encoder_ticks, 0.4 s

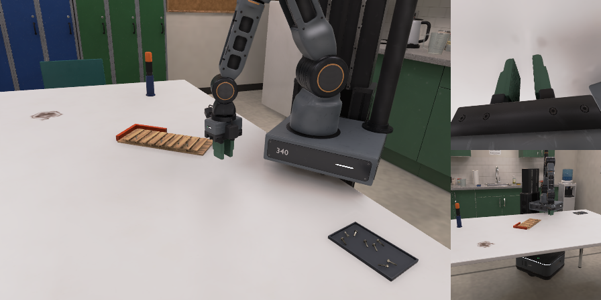R joints 50 22 143 5 17 59, 239 -206 59, 1 3 -100, -91 41 0, 21. Torso joints 480. Base. Camera 1028 218 469, -81 -43 -41, -48 88 3
2616,2294,3670,2110,2241,2715,21,480,0,0,2048

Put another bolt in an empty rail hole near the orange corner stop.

2511,2290,3692,2300,2338,2328,21,480,0,0,2048
